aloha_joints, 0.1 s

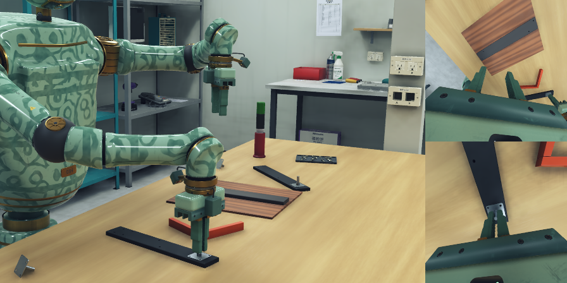R joints 73 12 -63 54 91 -108 -98, 612 -132 34, 0 0 -100, 20 98 0, 7. L joints 91 64 -65 116 144 -135 -30, 438 313 254, -1 -1 -100, 74 -67 0, 44. Torso joints 276. Base. Camera 1165 -1198 502, -43 88 -20, 90 45 2
[1.580, 1.118, -1.140, 2.026, 2.519, -2.364, -0.519, 0.40, 1.266, 0.209, -1.107, 0.939, 1.596, -1.888, -1.707, 0.06, 0.276, 0.000, 0.000, 0.000]

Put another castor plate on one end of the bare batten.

[1.579, 1.119, -1.138, 2.029, 2.515, -2.362, -0.519, 0.40, 1.265, 0.209, -1.108, 0.941, 1.595, -1.888, -1.706, 0.40, 0.276, 0.000, 0.000, 0.000]
